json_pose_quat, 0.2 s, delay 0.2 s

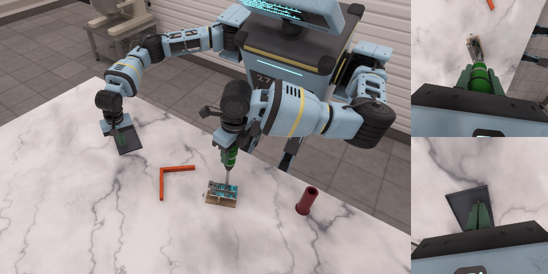R 589 -432 28, 0 0 -100, 87 -49 0, 2. L 541 34 218, -1 -1 -100, -99 10 1, 35. Base. Camera 989 261 798, -58 -40 -71, -58 81 1
{"right": {"position": [0.589, -0.432, 0.028], "rotation": [0.002, -0.863, -0.506, 0.000], "gripper": 0.002}, "left": {"position": [0.541, 0.034, 0.218], "rotation": [0.005, 0.670, -0.742, 0.000], "gripper": 0.035}, "base": [0.000, 0.000, 0.000]}

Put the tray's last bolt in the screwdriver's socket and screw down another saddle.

{"right": {"gripper": 0.000}, "left": {"position": [0.542, 0.033, 0.209], "rotation": [0.002, 0.670, -0.743, 0.002], "gripper": 0.000}}
